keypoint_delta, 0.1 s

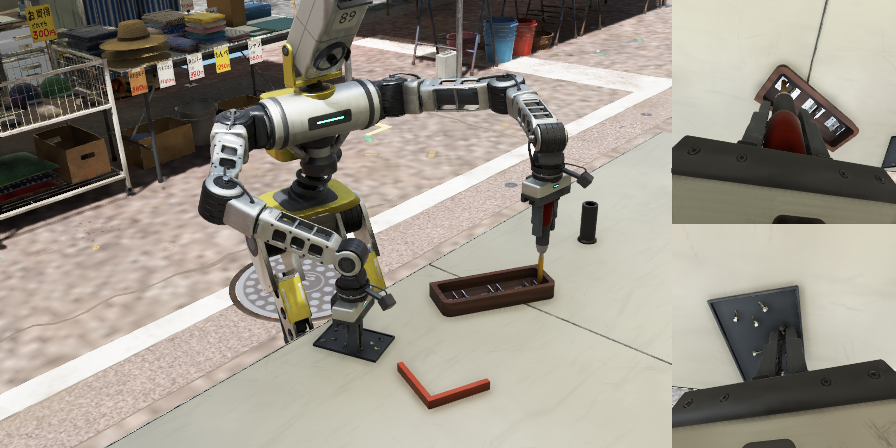R -15 915 1310, 0 100 0, -41 0 -91, 7. L 411 760 1496, 0 100 0, -78 0 -62, 35. Base. Camera 930, -3 43 90, 100 6 0

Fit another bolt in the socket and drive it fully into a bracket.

R500501500498500496502500504 L500499500507500506492500494 B500500500
